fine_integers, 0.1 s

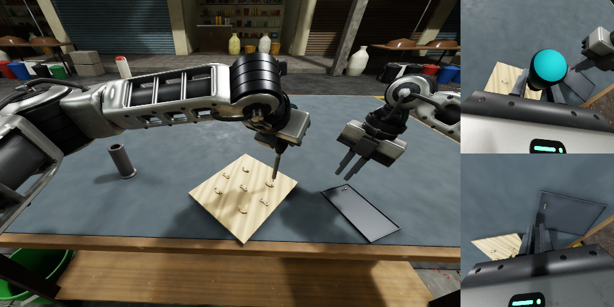R 465 -271 72, 0 19 -98, -70 -70 -13, 12. L 473 -101 167, 58 -41 -71, -57 -82 0, 34. Base. Camera 127 4 381, 79 4 -61, 5 -100 0
46509,-27116,7226,-27477,11159,1076,1185,47281,-10073,16708,25790,-8112,10714,3447,0,0,0

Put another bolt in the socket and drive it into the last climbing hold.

46514,-28649,6033,-26945,15335,340,1185,47282,-10073,15809,25788,-8124,10706,0,-13,1,-1
